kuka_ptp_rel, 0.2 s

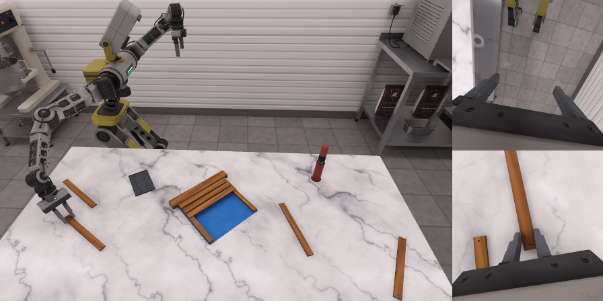R joints 95 129 -120 57 -54 47 -54, 19 -780 18, 39 -26 -88, -54 -84 1, 26. L joints 125 22 -82 81 121 -114 68, 394 83 418, 0 0 -100, 0 100 0, 110. Torso joints 343. Base. Camera 743 -1434 987, -5 76 -65, 100 5 -1

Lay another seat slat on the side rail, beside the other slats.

R: PTP_REL {A1 -1.68, A2 5.43, A3 0.92, A4 4.33, A5 0.08, A6 -0.32, A7 -1.98}
R: GRIP(22.4)
